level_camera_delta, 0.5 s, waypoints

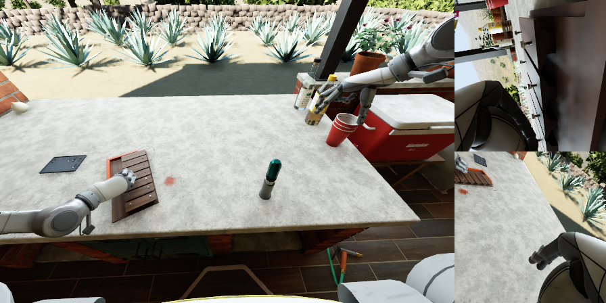R 357 268 421, 0 100 0, -79 0 61, 104, tips 9 -10 133, 26 112 135, 7 112 136, -11 43 71. L -409 510 354, -33 46 83, -91 10 -41, 0, tips 19 -44 122, 20 -56 124, 7 -47 76, -11 -44 68. Base. Camera 549, 0 72 69, 100 0 0

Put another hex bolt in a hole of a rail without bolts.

R500500500500500500499t500500501i500500500m500500500r500500499 L500501500500500500501t500498500i500502499m500500500r500500500
